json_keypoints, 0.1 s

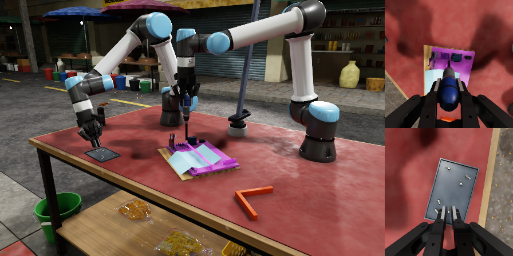R 614 -403 52, -5 31 -95, 99 16 0, 10. L 352 -87 235, -1 0 -100, -91 41 0, 29. Camera 1262 600 482, -77 -55 -31, -58 81 0
{"right": {"points": [619.7, -439.9, 165.6, 599.1, -405.4, 51.6, 628.8, -400.7, 51.6]}, "left": {"points": [352.7, -86.8, 355.1, 329.5, -77.1, 235.3, 374.3, -97.4, 235.0]}}

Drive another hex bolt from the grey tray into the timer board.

{"right": {"points": [619.7, -440.0, 164.1, 599.1, -405.4, 50.1, 628.7, -400.7, 50.1]}, "left": {"points": [352.7, -87.5, 355.5, 342.8, -83.8, 235.6, 361.0, -92.1, 235.5]}}
